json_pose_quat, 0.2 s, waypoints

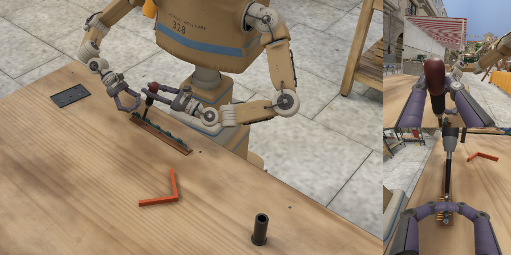R 362 -103 57, 12 86 -50, 99 -14 0, 0, tips 0 -7 129, 0 4 129. L 361 -2 218, 14 -94 31, -99 -11 13, 14, tips 0 -7 151, 0 -38 157. Base. Camera 1352 844 1178, -61 -42 -67, -56 83 -1
{"right": {"position": [0.362, -0.103, 0.057], "rotation": [0.327, -0.654, -0.568, -0.378], "gripper": 0.000, "thumb": [0.000, -0.007, 0.129], "index": [0.000, 0.004, 0.129]}, "left": {"position": [0.361, -0.002, 0.218], "rotation": [0.570, 0.471, -0.350, 0.575], "gripper": 0.014, "thumb": [0.000, -0.007, 0.151], "index": [0.000, -0.038, 0.157]}, "base": [0.000, 0.000, 0.000]}

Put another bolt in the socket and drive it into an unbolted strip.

{"right": {"position": [0.361, -0.103, 0.057], "thumb": [0.000, -0.005, 0.128], "index": [0.000, 0.000, 0.127]}, "left": {"position": [0.357, -0.028, 0.233], "rotation": [0.532, 0.503, -0.395, 0.555], "gripper": 0.000, "thumb": [0.005, -0.057, 0.110], "index": [-0.005, 0.025, 0.140]}}
